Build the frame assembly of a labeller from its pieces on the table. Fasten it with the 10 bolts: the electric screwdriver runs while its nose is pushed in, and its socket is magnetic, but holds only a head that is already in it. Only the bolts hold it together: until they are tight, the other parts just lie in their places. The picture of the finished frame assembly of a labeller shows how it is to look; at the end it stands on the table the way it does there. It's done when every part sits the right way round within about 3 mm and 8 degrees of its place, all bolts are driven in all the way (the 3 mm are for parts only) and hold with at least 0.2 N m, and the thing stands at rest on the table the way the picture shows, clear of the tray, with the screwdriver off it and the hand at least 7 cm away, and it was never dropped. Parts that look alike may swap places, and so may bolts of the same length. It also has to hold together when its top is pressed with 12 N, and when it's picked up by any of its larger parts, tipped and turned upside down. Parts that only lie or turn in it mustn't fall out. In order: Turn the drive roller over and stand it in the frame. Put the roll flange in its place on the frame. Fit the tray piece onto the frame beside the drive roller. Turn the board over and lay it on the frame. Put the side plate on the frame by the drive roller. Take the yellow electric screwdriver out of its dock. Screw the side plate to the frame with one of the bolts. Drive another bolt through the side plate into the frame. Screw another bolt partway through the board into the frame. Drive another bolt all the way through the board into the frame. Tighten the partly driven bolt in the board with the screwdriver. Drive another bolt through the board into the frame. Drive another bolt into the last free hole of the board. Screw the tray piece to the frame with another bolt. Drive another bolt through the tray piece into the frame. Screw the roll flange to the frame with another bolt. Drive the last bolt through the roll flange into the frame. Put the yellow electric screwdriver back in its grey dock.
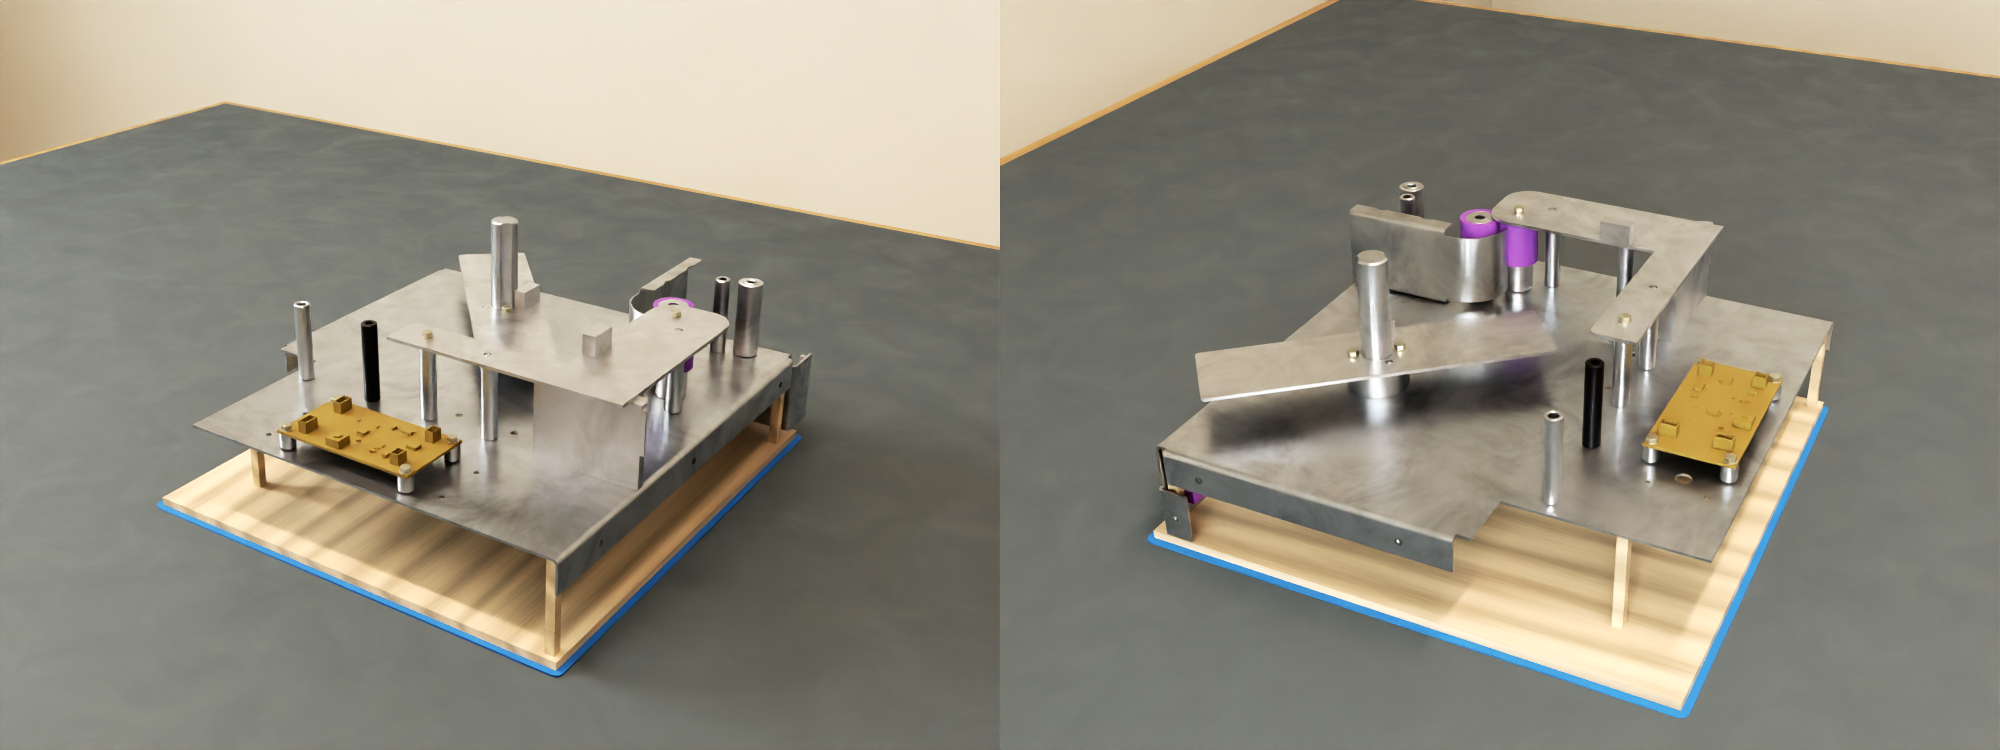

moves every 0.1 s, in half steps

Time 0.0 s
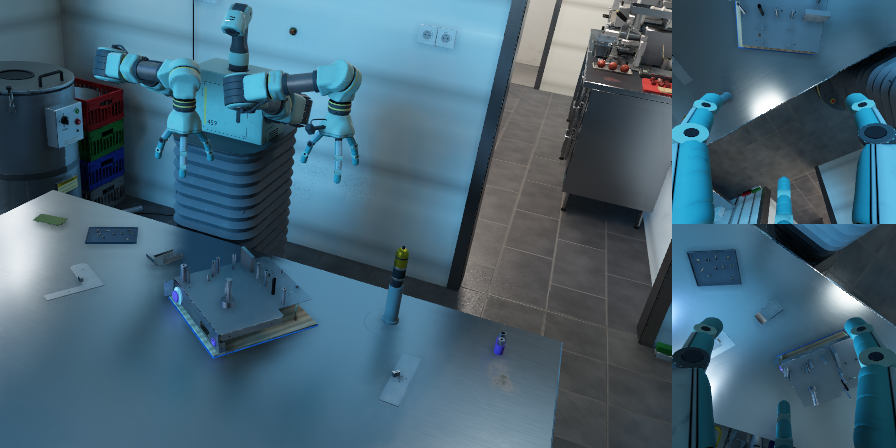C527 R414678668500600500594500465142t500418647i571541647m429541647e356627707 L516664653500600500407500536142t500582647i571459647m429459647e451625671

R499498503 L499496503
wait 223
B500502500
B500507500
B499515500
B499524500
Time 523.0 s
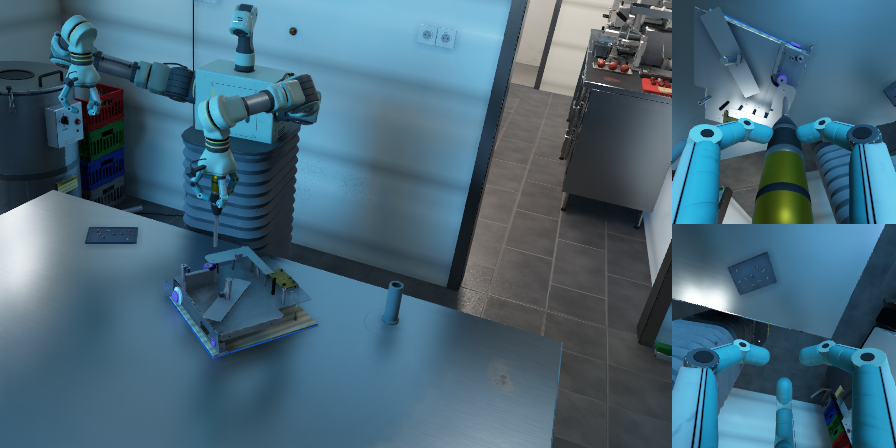C527 R329670724502600500420502559036t500474633i523513633m478513633e301639779 L443685624502600507401501511028t500523632i519489632m481489632e492624672

B499491488
B500481477
B499466461
B498455450
B498450446
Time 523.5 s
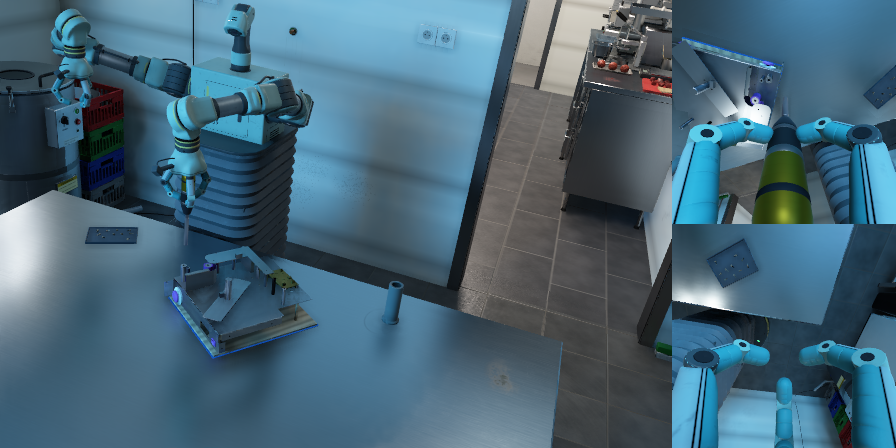C527 R315669738500600501426499567036t500474633i523513633m478513633e290640800 L418686626501600508402499521028t500523632i519489632m481489632e467624672

B498453448
B498463458
B499477473
hold
hold
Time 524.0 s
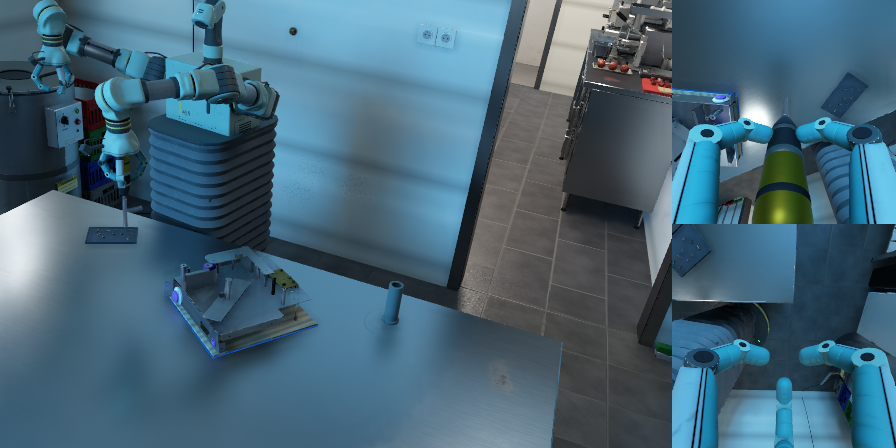C527 R294669763501600500435501576036t500474633i523513633m478513633e278639823 L382685638503600507406500533028t500523632i519489632m481489632e439624676

hold
hold
hold
hold
hold
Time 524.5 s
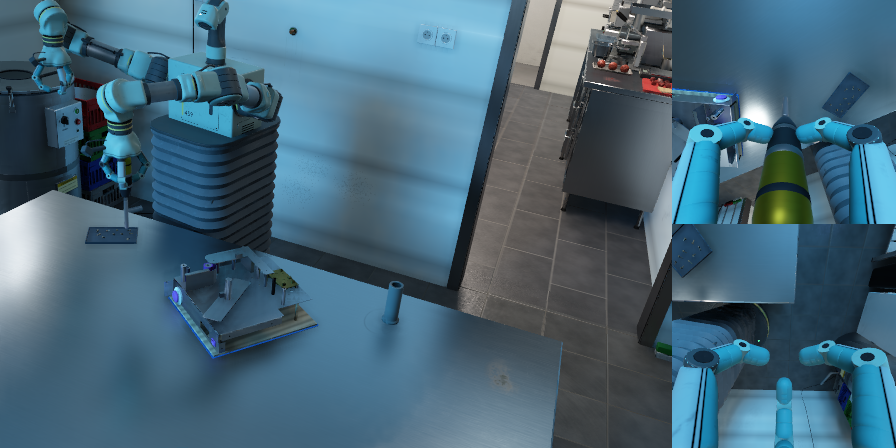C527 R294670762501600500435500576036t500474633i523513633m478513633e278639824 L382686638502600507406500533028t500523632i519489632m481489632e438624676

hold
hold
hold
hold
hold
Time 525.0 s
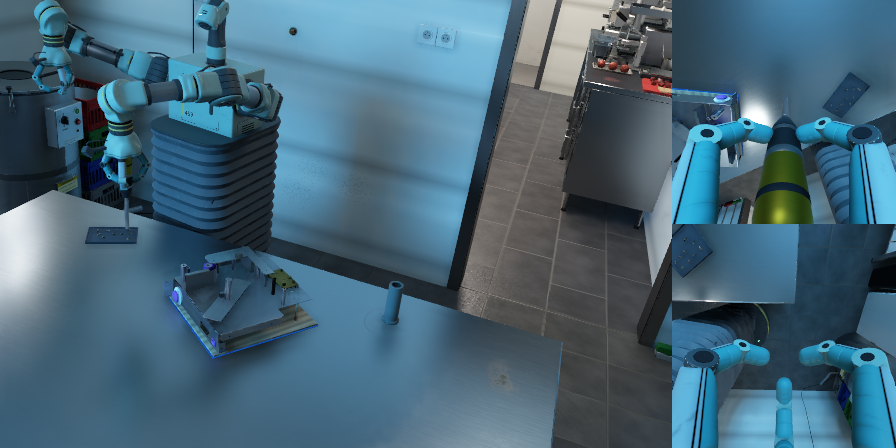C527 R295670761501600500435500576036t500474633i523513633m478513633e278639824 L383686637502600507406500533028t500523632i519489632m481489632e439624676

hold
hold
hold
hold
hold
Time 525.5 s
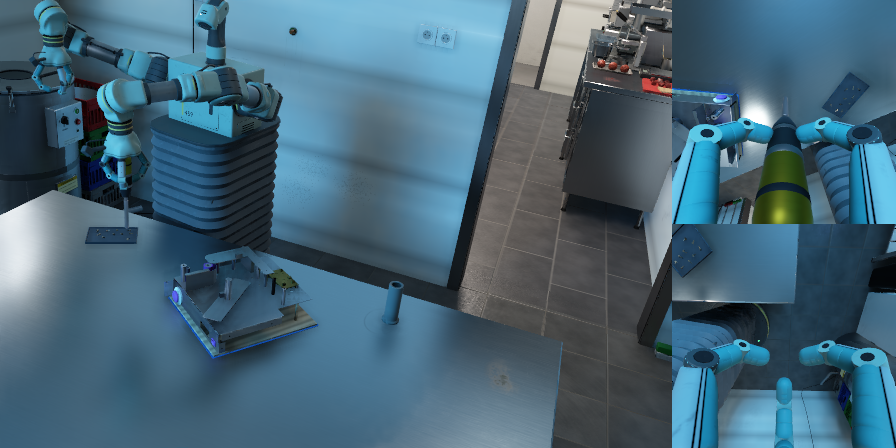C527 R294670761501600500435500576036t500474633i523513633m478513633e278639824 L383686638502600507406500533028t500523632i519489632m481489632e439624676

hold
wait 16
L498502514500506500500
L491508530498512501500
L479520559498524501500m522511485
L465530584496536502500
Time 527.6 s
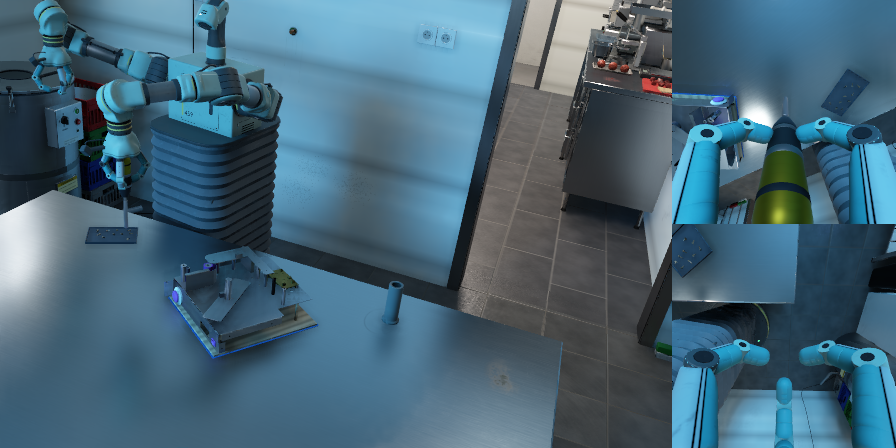C527 R294670761501600500435500576036t500474633i523513633m478513633e278639824 L381687640503600507407500537028t500523632i519489632m481489632e439624676

L456542605496546502500
L451546614497550504500
L449548615497550504500
L449548615496550502500
L449548615496550502500
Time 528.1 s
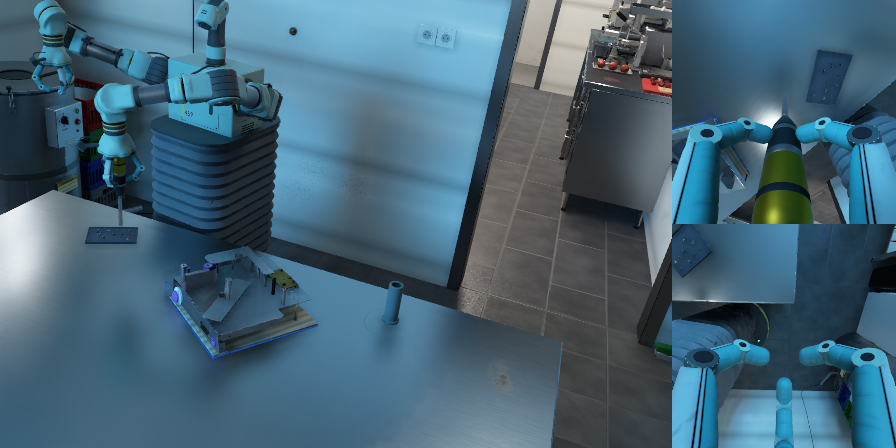C527 R294670762501600500435500576036t500474633i523513633m478513633e278639824 L370698664503600502427500568028t500523632i519489632m481489632e437625676

L450548616498552501500
L449546615498550501500
L451546614497550499500
L458538597497542499500
L471528574498532501500
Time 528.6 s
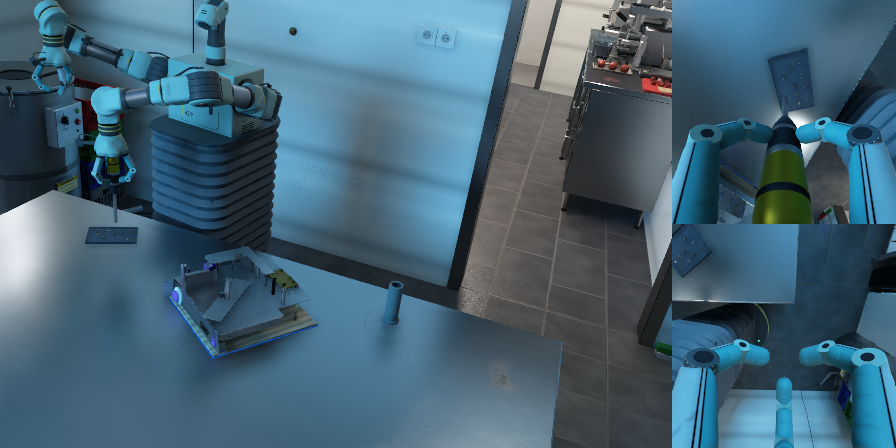C527 R294670762501600500435500576036t500474633i523513633m478513633e278639824 L359708687504600499456503590028t500523632i519489632m481489632e424628680

L484514542500518500500
L495504521
hold
hold
hold
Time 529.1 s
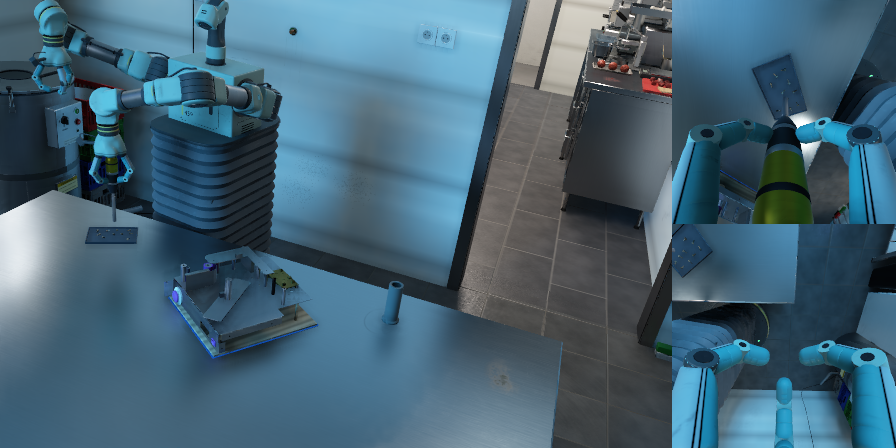C527 R294670761501600500435500576036t500474633i523513633m478513633e278639823 L357711693504600499463503593028t500523632i519489632m481489632e421630681

L503496501
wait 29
Lt500484488
hold
hold
hold
hold
hold
hold
hold
hold
hold
hold
hold
hold
hold
Le501520493
Le505544484
Le508564476
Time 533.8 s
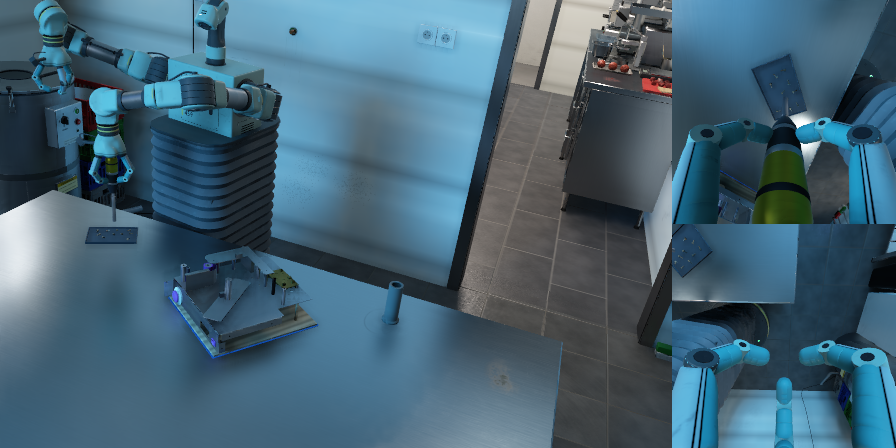C527 R294670762501600500435500576036t500474633i523513633m478513633e278639824 L357711693504600499463503593028t500523632i519489632m481489632e421632680

Le508572476
Le505574479
Le502576483
Le501572488
hold
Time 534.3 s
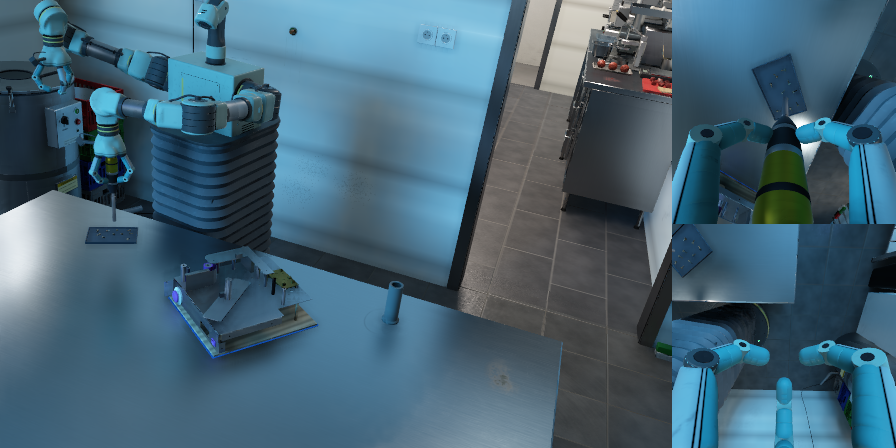C527 R294669761501600500435500576036t500474633i523513633m478513633e278639824 L357711692504600499463502593028t500523632i519489632m481489632e423647675

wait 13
Lt500484489
hold
hold
hold
hold
hold
L503496501498496501500
L502498504498488501500
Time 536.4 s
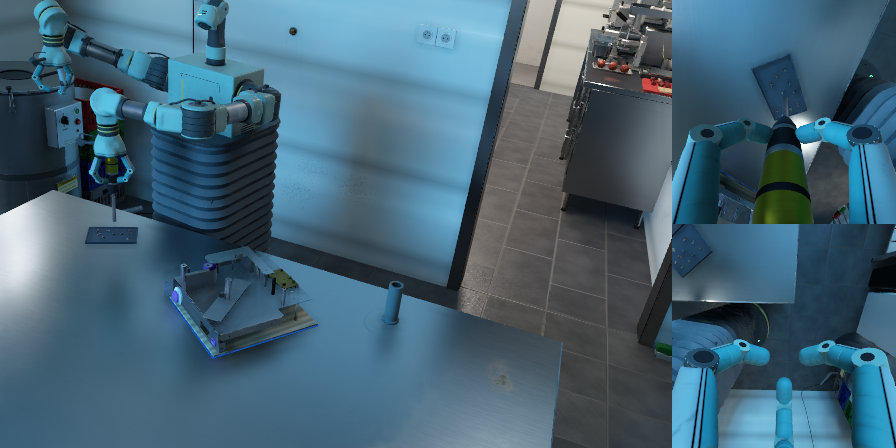C527 R294670762501600500435500576036t500474633i523513633m478513633e278639824 L357711692504600499462503593028t500522632i519489632m481489632e423650675

L500502509500474500500
L497506515501456502500
L492510520501440502500e484534504
L491512521500430500500
L491512518500434500500
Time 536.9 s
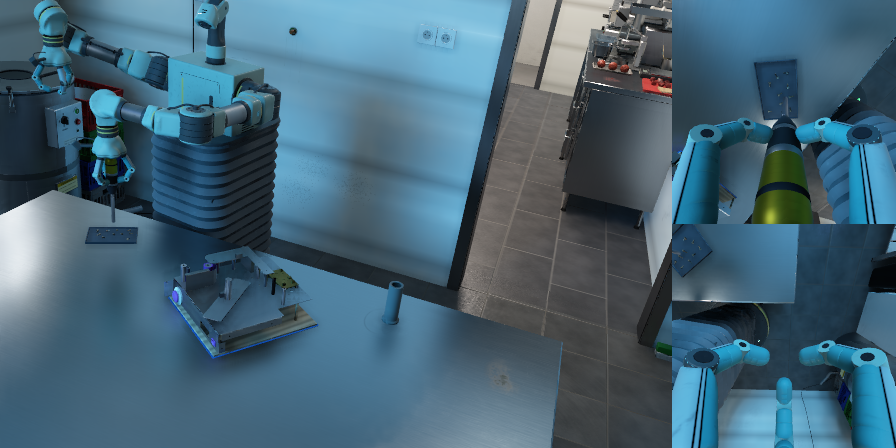C527 R294669761501600500435500576036t500474633i523513633m478513633e278639824 L355713695503600500435502576028t500522632i519489632m481489632e421654675

L496510514500448500500
L498506510500466500500
hold
hold
L503494501498498501500
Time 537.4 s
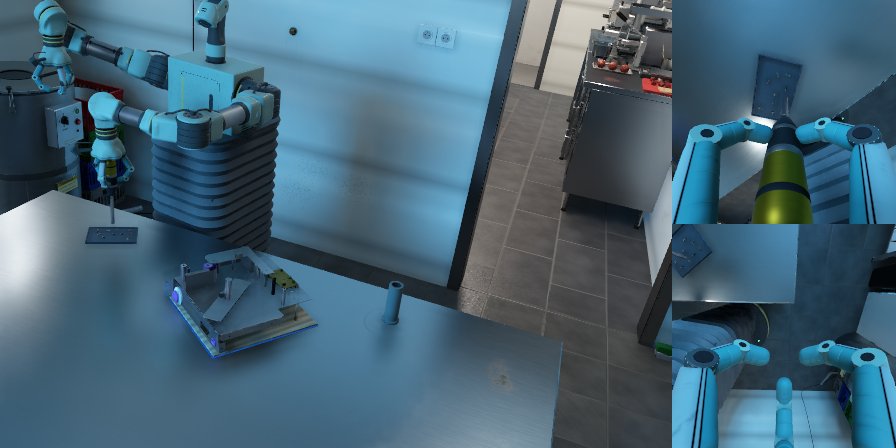C527 R294670762501600500435500576036t500474633i523513633m478513633e278639824 L354715697504600501418503557028t500522632i519489632m481489632e419658676

hold
Li476513480
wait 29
Lm521511485
hold
hold
hold
hold
hold
hold
hold
hold
hold
hold
hold
hold
hold
hold
L501500502
L500502500
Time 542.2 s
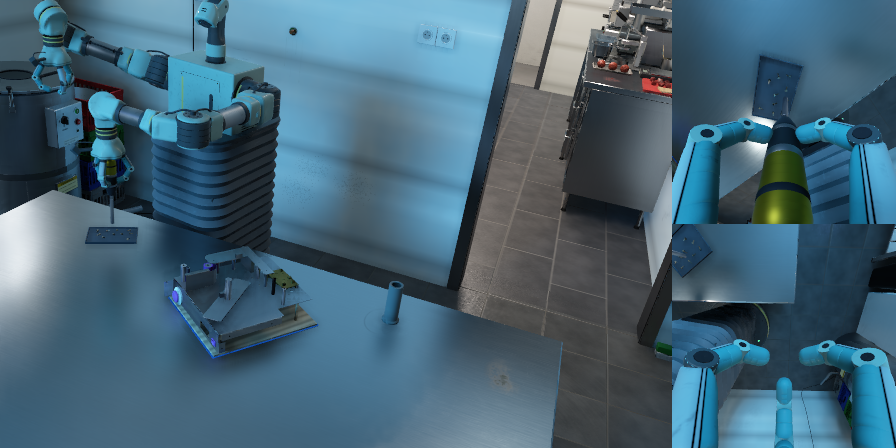C527 R294670762501600500435500576036t500474633i523513633m478513633e278639824 L354715697504600500418503557028t500522632i519489632m481489632e419658676

L497506499
L496506497
L496508497
L497506499
L497506499
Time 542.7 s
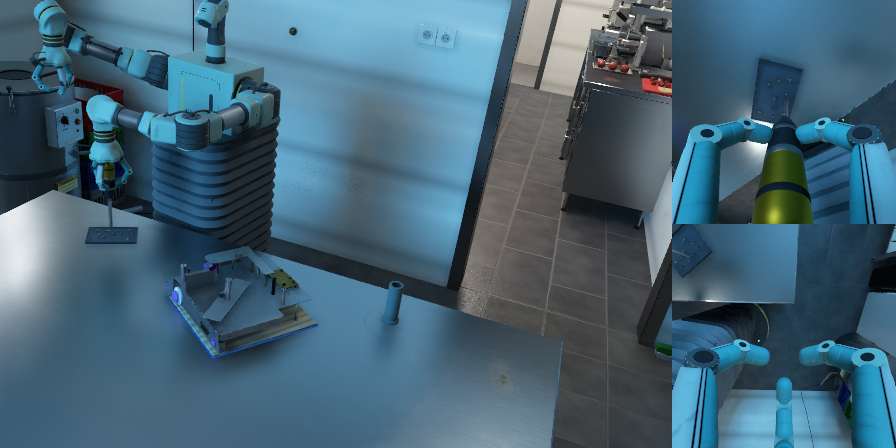C527 R294670761501600500435500576036t500474633i523513633m478513633e278639824 L353718696504600500418503557028t500522632i519489632m481489632e418659677

L497506499
L496506497
L496506497
L499504498
L503504501
